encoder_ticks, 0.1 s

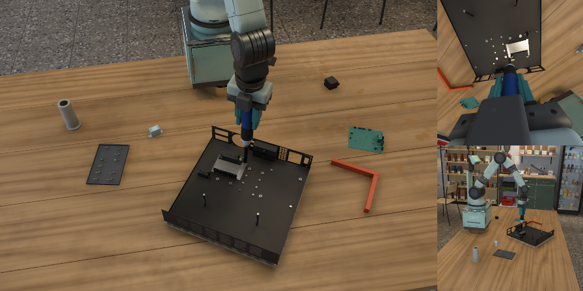R joints 9 29 15 119 -13 33 47, 409 -6 207, -1 0 -100, -54 -84 1, 32. Camera 1050 -164 892, -64 8 -76, 15 99 -2
2146,2379,2214,3405,1903,2429,2588,32

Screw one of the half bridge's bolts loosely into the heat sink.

2146,2378,2214,3404,1903,2430,2587,0
